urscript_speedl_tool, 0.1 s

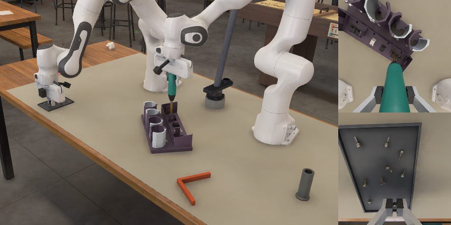R -534 863 1723, 0 100 0, 72 0 -69, 6. L 40 670 1601, 0 100 0, -72 0 70, 36. Camera 888, 2 46 89, 100 -4 0

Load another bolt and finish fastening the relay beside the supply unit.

speedl(in_tool([0.000, 0.000, 0.021, 0.00, 0.00, 0.00]), a=5) # right
rq_move(244) # right
speedl(in_tool([0.000, 0.000, 0.000, 0.00, 0.00, 0.00]), a=5) # left
rq_move(171) # left
